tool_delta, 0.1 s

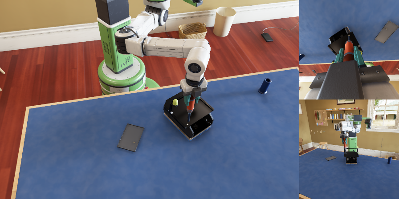R 176 774 669, 4 100 5, -96 6 -27, 30. Base. Camera 1819, 0 75 66, 100 0 0

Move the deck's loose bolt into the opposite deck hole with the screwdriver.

R482498513497503500470
